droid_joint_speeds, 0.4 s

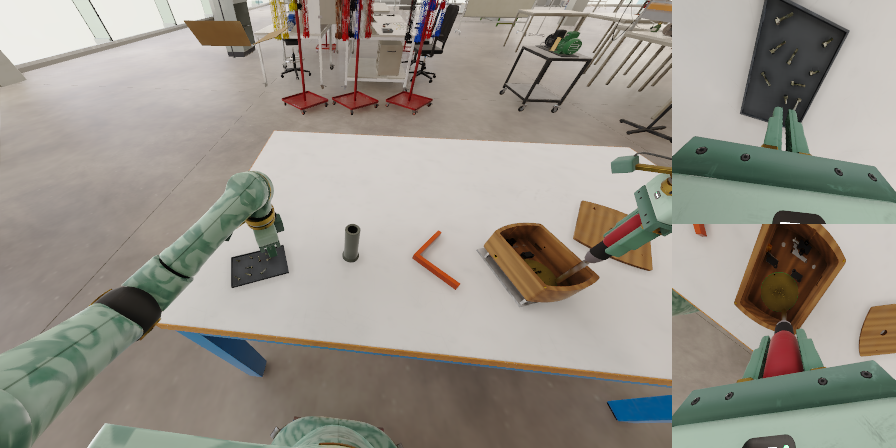R joints 80 72 -59 86 127 -125 -5, 489 -503 956, 0 0 -100, 87 -50 0, 35. L joints 48 26 -35 94 98 -143 32, 514 216 796, 0 1 -100, 86 51 0, 7. Torso joints 265. Base. Head 6 48. Camera 175 8 1298, 67 6 -74, 10 -100 0

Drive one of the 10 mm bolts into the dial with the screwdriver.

[-0.01, -0.01, 0.00, -0.01, -0.01, 0.01, -0.01, 0.77, 0.21, 0.22, -0.38, 0.00, 0.03, 0.42, -0.08, 0.92, 0.000, 0.000, 0.000, 0.000, 0.00, 0.00]
